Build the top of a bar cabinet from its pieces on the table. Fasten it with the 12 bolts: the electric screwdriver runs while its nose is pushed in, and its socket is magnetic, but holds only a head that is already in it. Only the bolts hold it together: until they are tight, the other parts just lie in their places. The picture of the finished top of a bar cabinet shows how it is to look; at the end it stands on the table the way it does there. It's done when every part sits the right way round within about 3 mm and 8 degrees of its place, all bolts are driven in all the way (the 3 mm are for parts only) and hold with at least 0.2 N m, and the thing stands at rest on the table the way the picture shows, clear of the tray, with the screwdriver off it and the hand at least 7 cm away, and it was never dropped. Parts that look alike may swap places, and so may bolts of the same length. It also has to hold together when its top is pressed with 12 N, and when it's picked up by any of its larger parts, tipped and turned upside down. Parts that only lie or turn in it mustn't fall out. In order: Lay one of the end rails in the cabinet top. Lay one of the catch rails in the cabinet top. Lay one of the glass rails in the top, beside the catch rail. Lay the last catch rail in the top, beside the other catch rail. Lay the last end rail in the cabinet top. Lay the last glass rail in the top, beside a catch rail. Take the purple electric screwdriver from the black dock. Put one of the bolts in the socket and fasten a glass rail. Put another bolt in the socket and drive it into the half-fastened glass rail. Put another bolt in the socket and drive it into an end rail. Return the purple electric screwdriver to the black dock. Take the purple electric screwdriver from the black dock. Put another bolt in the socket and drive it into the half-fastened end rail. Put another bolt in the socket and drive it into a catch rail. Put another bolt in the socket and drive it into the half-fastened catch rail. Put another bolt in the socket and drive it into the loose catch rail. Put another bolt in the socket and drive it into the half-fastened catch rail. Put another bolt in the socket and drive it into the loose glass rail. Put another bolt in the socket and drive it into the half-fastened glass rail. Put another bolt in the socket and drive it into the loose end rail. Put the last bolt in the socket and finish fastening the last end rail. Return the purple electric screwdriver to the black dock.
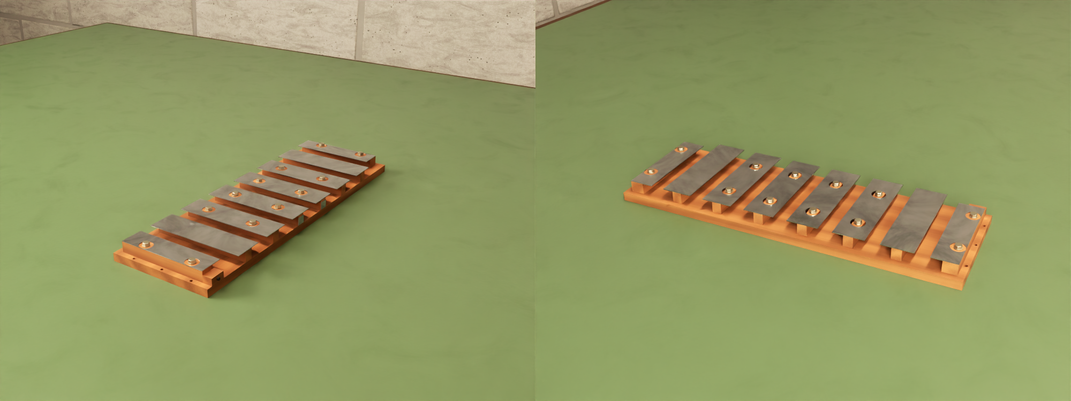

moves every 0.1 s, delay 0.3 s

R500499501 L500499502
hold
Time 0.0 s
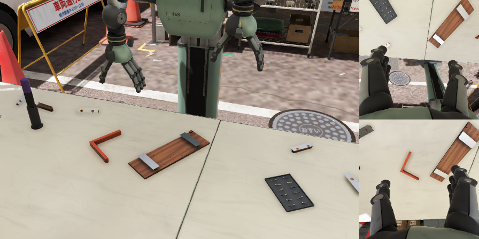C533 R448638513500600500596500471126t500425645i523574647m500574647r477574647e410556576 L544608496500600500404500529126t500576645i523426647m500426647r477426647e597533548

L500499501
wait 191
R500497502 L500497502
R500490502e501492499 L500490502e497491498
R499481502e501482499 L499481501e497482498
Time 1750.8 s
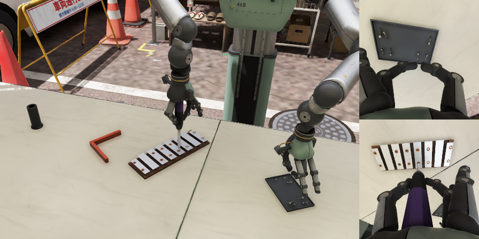C533 R499662493500600501575499566022t500478644i523587642m500518645r477578645e468551549 L592690457494600498467500594006t500512629i523398629m500489631r477398629e649604506

R499501502e498509500
R500500501
R500500501
R501501501
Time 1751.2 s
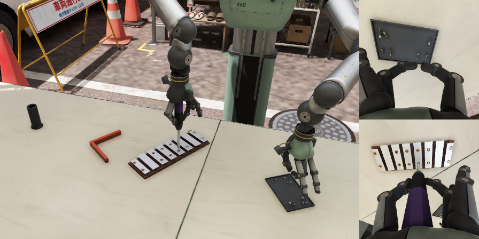C533 R499662493500600501575499566022t500478644i523587642m500518645r477578645e467553549 L592690457494600498467500594006t500512629i523398629m500489631r477398629e649604506

R501503502
R500503502
R500502501
R500501501
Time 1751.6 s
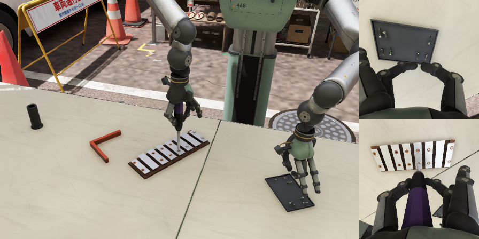C533 R499663493500600501575499566022t500478644i523587642m500518645r477578645e467555549 L592690457494600498467500594006t500512629i523398629m500489631r477398629e649604506

R500498502
R500498502
hold
hold
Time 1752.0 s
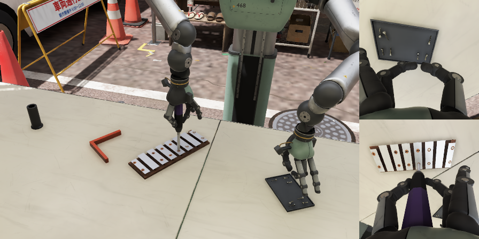C533 R499664493500600501575499566022t500478644i523587642m500518645r477578645e467555549 L592690457494600498467500594006t500512629i523398629m500489631r477398629e649604506

hold
hold
hold
hold
hold
hold
Rm500466481
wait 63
R501501501
R501503501
R500505502
hold
R500504502
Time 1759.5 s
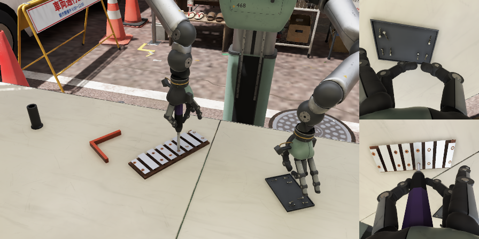C533 R499665493500600501575499566022t500479644i523587642m500518645r477578645e467556549 L592690457494600498467500594006t500512629i523398629m500489631r477398629e649604506

hold
R500504503
R499504503
R499504503
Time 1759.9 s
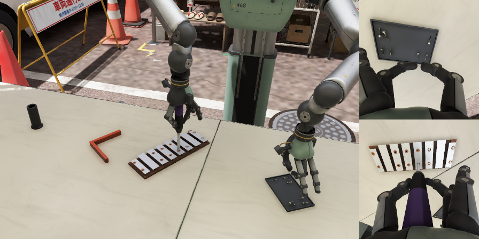C533 R499665493500600501575500566021t500479644i523587642m500518645r477578645e467556549 L592690457494600498467500594006t500512629i523398629m500489631r477398629e649604506

R499504503
R500504503
R500505502
hold
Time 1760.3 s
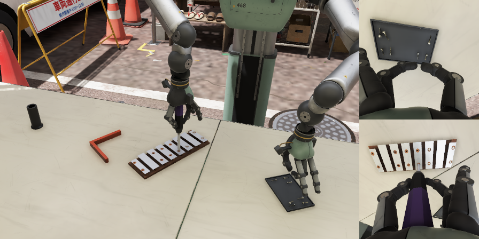C533 R499666493500600501575500566021t500479644i523587642m500518645r477578645e467556549 L592690457494600498467500594006t500512629i523398629m500489631r477398629e649604506

hold
hold
R499504503
R499505503
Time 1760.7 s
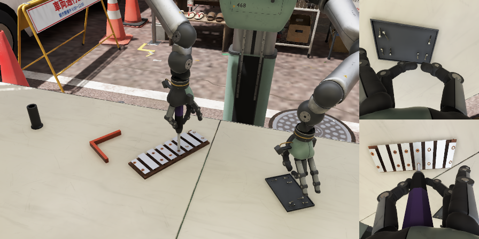C533 R499666493500600501575500566021t500479644i523587642m500518645r477578645e467557549 L592690457494600498467500594006t500512629i523398629m500489631r477398629e649604506

hold
hold
hold
hold
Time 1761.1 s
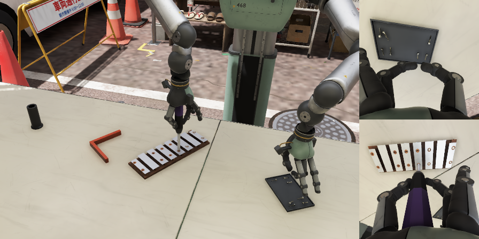C533 R499666493500600501575500566021t500479644i523587642m500518645r477578645e467557549 L592690457494600498467500594006t500512629i523398629m500489631r477398629e649604506

hold
R499505503
hold
hold
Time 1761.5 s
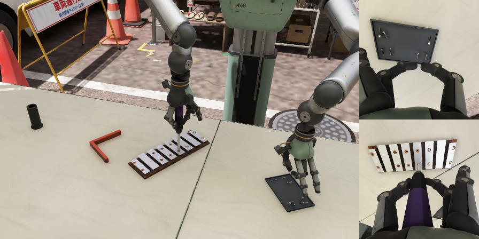C533 R499666493500600501575500566021t500479644i523587642m500518645r477578645e467557549 L592690457494600498467500594006t500512629i523398629m500489631r477398629e649604506

R500505502
hold
hold
hold
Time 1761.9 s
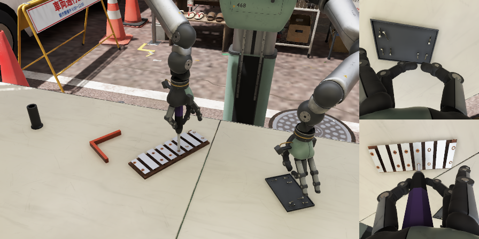C533 R499666493500600501575500566021t500479644i523587642m500518645r477578645e467557549 L592690457494600498467500594006t500512629i523398629m500489631r477398629e649604506

hold
hold
hold
Re483561510
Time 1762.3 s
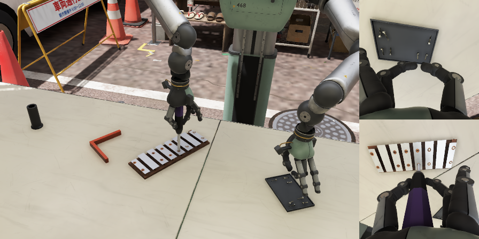C533 R499666493500600501575500566021t500479644i523587642m500518645r477578645e467557549 L592690457494600498467500594006t500512629i523398629m500489631r477398629e649604506

R499505503 Le497500499
Rt500523490m500467483
R497505503
hold
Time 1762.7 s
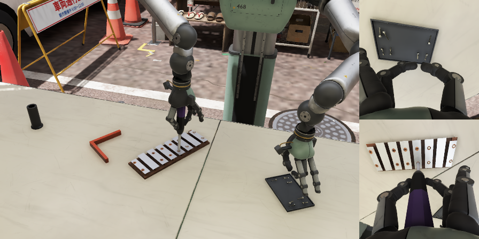C533 R500666493500600501575500566021t500479644i523587642m500518645r477578645e463569551 L592691457494600498467500594006t500512629i523398629m500489631r477398629e649605506

hold
R500505502
R499505502
hold
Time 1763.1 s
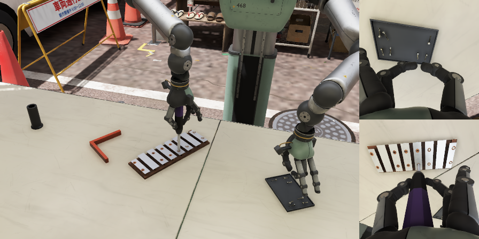C533 R499667493500600501575500566021t500479644i523587642m500518645r477578645e462570551 L592690457494600498467500594006t500512629i523398629m500489631r477398629e649604506

hold
hold
R500505503
hold
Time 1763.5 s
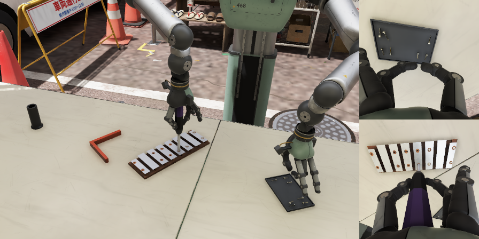C533 R499667493500600501575499566021t500479644i523587642m500518645r477578645e462571551 L592690457494600498467500594006t500512629i523398629m500489631r477398629e649604506

hold
hold
L500501501
L500504500
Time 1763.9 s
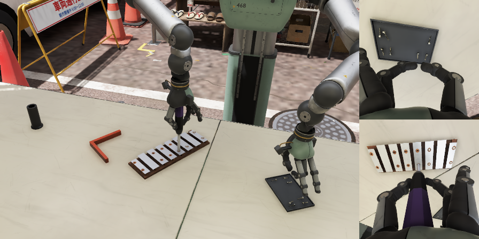C533 R499667493500600501575500566021t500479644i523587642m500518645r477578645e462571551 L592690457494600498467500594006t500512629i523398629m500489631r477398629e649604506

R499505502 L501508500500499500500
L502512501500498500500
L501515501
L500516500499499500500
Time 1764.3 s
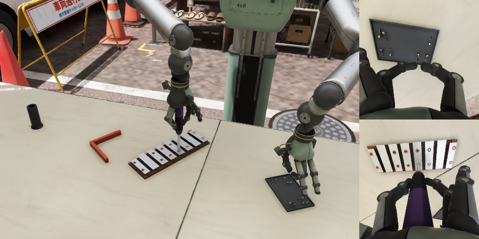C533 R499667493500600501575500566021t500479644i523587642m500518645r477578645e462571551 L592692457494600498466500594006t500512629i523398629m500489631r477398629e648605506

L499512500
L500507500
R500505503 L501504500
L500503501
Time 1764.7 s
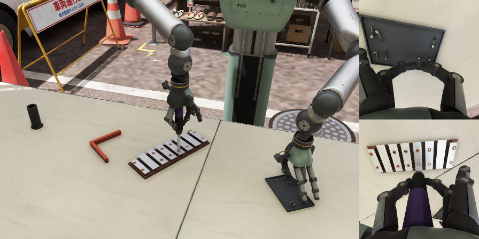C533 R499667493500600501575499566021t500479644i523587642m500518645r477578645e462571551 L592699457494600498465500594006t500512629i523398629m500489631r477398629e647608507

L500503501
L500503501
L501502501m500501500
L502500500t500498499i500502502m500504498r500502502
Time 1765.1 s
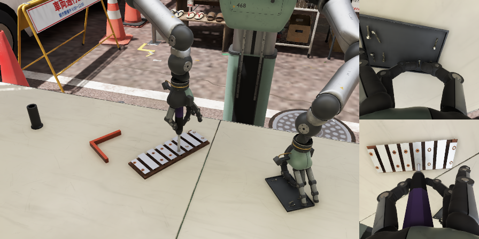C533 R499667493500600501575500566021t500479644i523587642m500518645r477578645e462571551 L592701456494600497465500594006t500512629i523398629m500489631r477398629e646608508

L502500499t500496498i500505505m500507496r500505504
L502500498t500495497i500506505m500507496r500506505
R499505502 L502500498t500500501i500499499m500498502r500498499
L503501498
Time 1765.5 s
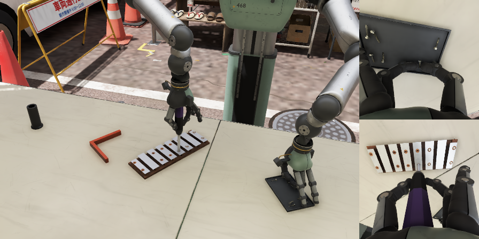C533 R499667493500600501575500566022t500479644i523587642m500518645r477578645e462571551 L593702456494600497465500594001t500511628i523399630m500492629r477399631e646609508

L503502499i500497497
Li500498498
Lt500501501
Li500499500
